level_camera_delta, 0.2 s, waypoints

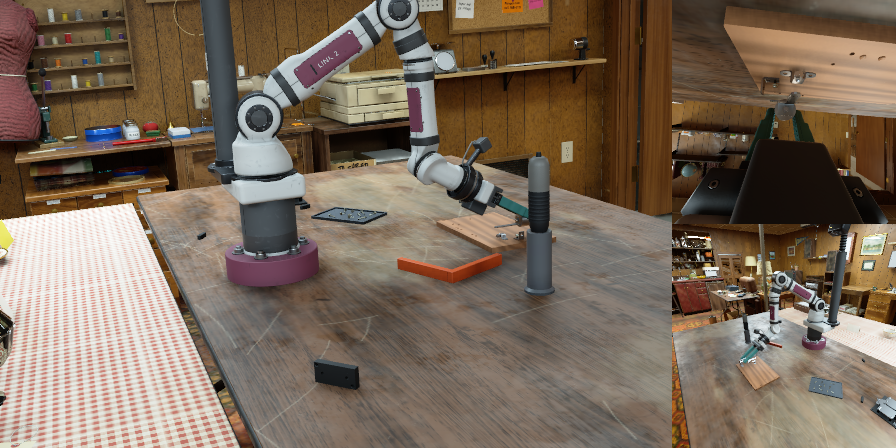R 345 397 1529, 81 51 29, -34 0 94, 26. Camera 450, -2 25 97, 100 7 0

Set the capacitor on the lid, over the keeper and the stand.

R501506503500500500490
